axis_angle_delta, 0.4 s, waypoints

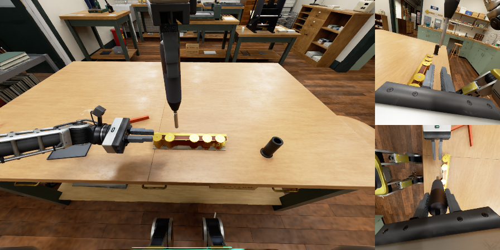R 372 33 365, 1 0 -100, 97 25 1, 37. L 370 125 140, 4 -99 -10, -100 -4 0, 16. Base. Head 0 48. Camera 119 0 471, 67 0 -74, 0 -100 0

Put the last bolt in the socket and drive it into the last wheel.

right position: 4.1 6.8 -5.8; gripper: 2.7
left position: -0.3 12.5 -0.1; rotation: 0.07 -0.05 -1.00 0.2
base: 0.0 0.0 0.0
head: 0.1 0.0
